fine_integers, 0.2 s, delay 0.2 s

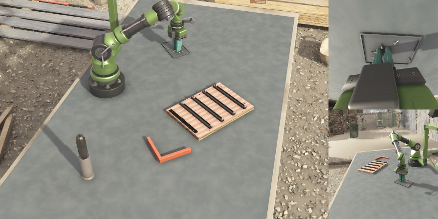R 231 378 16, 0 0 -100, -83 56 0, 11. Camera 716 -1380 1203, -23 71 -66, 96 29 -2
23112,37751,1586,14690,-27706,24,1100

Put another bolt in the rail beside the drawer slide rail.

23106,37752,1570,14685,-27704,31,999
